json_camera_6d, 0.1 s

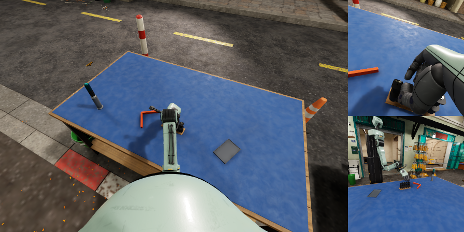R -46 2 946, -32 41 85, 51 -68 52, 1, tips 22 41 128, 24 71 131, 8 52 89, -13 49 79. Base. Camera 862, 0 -61 -79
{"arm": {"position": [-0.046, 0.002, 0.946], "rotation": [-0.796, -0.606, -0.005, 0.515, -0.681, 0.521], "gripper": 0.001, "thumb": [0.022, 0.041, 0.128], "index": [0.024, 0.071, 0.131], "middle": [0.008, 0.052, 0.089], "ring": [-0.013, 0.049, 0.079]}, "base": [0.000, 0.000, 0.000]}

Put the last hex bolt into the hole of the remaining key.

{"arm": {"position": [-0.046, 0.007, 0.952], "rotation": [-0.799, -0.601, -0.019, 0.501, -0.684, 0.529], "gripper": 0.001, "thumb": [0.023, 0.041, 0.129], "index": [0.024, 0.072, 0.131], "middle": [0.008, 0.052, 0.089], "ring": [-0.013, 0.049, 0.079]}, "base": [0.000, 0.000, 0.000]}
